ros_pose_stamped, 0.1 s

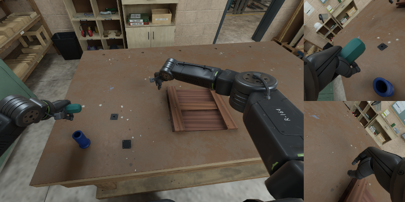R 681 -108 78, 0 0 -100, 98 18 0, 10, tips 13 23 105, 13 55 105, 5 37 62, -8 34 55, -18 33 50. L 490 279 125, 0 -9 -100, -99 12 -1, 0, tips 13 -38 98, 18 -22 94, 5 -35 65, -8 -31 63, -19 -31 61. Base. Camera 132 -4 596, 65 -8 -76, -12 -99 0
right_pose: {position: {x: 0.6813, y: -0.1077, z: 0.0780}, orientation: {x: -0.641, y: -0.768, z: -0.001, w: 0.001}}
right_gripper: {position: 0.0102}
right_thumb: {thumb_x: 0.0128, thumb_y: 0.0234, thumb_z: 0.1046}
right_index: {index_x: 0.0129, index_y: 0.0554, index_z: 0.1054}
right_middle: {middle_x: 0.0053, middle_y: 0.0369, middle_z: 0.0622}
right_ring: {ring_x: -0.0081, ring_y: 0.0337, ring_z: 0.0550}
right_little: {little_x: -0.0179, little_y: 0.0331, little_z: 0.0498}
left_pose: {position: {x: 0.4899, y: 0.2793, z: 0.1250}, orientation: {x: 0.663, y: -0.747, z: 0.032, w: 0.030}}
left_gripper: {position: 0.0000}
left_thumb: {thumb_x: 0.0127, thumb_y: -0.0376, thumb_z: 0.0976}
left_index: {index_x: 0.0180, index_y: -0.0217, index_z: 0.0939}
left_middle: {middle_x: 0.0050, middle_y: -0.0349, middle_z: 0.0646}
left_ring: {ring_x: -0.0082, ring_y: -0.0314, ring_z: 0.0627}
left_little: {little_x: -0.0193, little_y: -0.0308, little_z: 0.0611}
base: {forward: 0.0000, left: 0.0000, turn_left: 0.000}

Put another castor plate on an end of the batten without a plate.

right_pose: {position: {x: 0.6813, y: -0.1093, z: 0.0777}, orientation: {x: -0.641, y: -0.767, z: -0.002, w: 0.002}}
right_gripper: {position: 0.0100}
right_thumb: {thumb_x: 0.0129, thumb_y: 0.0235, thumb_z: 0.1046}
right_index: {index_x: 0.0129, index_y: 0.0556, index_z: 0.1055}
right_middle: {middle_x: 0.0053, middle_y: 0.0369, middle_z: 0.0623}
right_ring: {ring_x: -0.0081, ring_y: 0.0337, ring_z: 0.0551}
right_little: {little_x: -0.0178, little_y: 0.0331, little_z: 0.0490}
left_pose: {position: {x: 0.4900, y: 0.2779, z: 0.1267}, orientation: {x: 0.664, y: -0.747, z: 0.030, w: 0.028}}
left_thumb: {thumb_x: 0.0225, thumb_y: -0.0515, thumb_z: 0.0926}
left_index: {index_x: 0.0221, index_y: -0.0027, index_z: 0.0739}
left_middle: {middle_x: 0.0050, middle_y: -0.0360, middle_z: 0.0614}
left_ring: {ring_x: -0.0087, ring_y: -0.0339, ring_z: 0.0550}
left_little: {little_x: -0.0180, little_y: -0.0332, little_z: 0.0502}
base: {forward: -0.0001, left: 0.0236, turn_left: 0.000}
